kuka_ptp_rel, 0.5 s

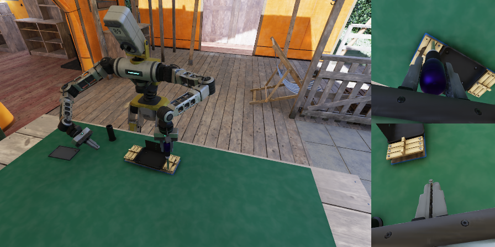R joints 58 41 -78 79 -58 53 -77, 478 -81 81, -2 80 -60, 100 1 -2, 2. L joints 102 63 -109 95 -86 81 46, 458 350 178, 1 0 -100, 26 -97 0, 35. Torso joints 411. Base. Camera 1111 638 852, -78 -23 -59, -30 95 2

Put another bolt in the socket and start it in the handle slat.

R: PTP_REL {A1 0.50, A2 -1.06, A3 -0.77, A4 2.04, A5 -1.64, A6 -1.94, A7 2.15}
R: GRIP(0.0)
L: PTP_REL {A1 0.98, A2 0.19, A3 0.63, A4 0.17, A5 0.56, A6 1.56, A7 2.99}
L: GRIP(0.0)
